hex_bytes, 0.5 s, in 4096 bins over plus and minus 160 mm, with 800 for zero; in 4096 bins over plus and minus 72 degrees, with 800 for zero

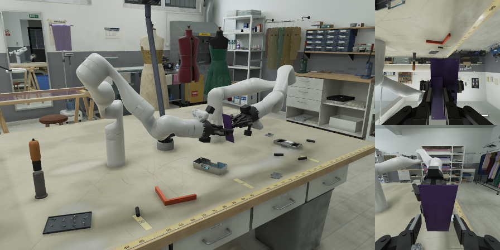R 157 359 1227, 80 19 57, 58 1 -81, 59. L 189 349 1265, -79 23 -57, 59 1 -81, 18. Camera 599, 0 27 96, 100 0 0

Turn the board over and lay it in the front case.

80080080080080080077F800800800800800800FFF
